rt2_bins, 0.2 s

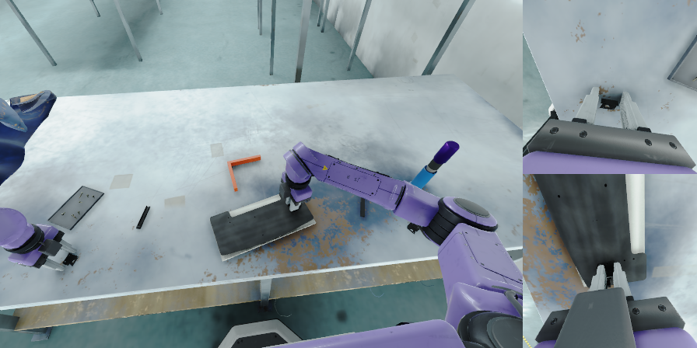R 490 -160 45, 1 0 -100, 97 26 1, 16. L 419 522 14, 0 0 -100, 96 -29 0, 40. Base. Camera 124 -9 682, 61 -8 -78, -14 -99 0

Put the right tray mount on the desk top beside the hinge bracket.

0 128 128 128 128 128 128 255 128 128 128 128 128 128 148 128 128 128
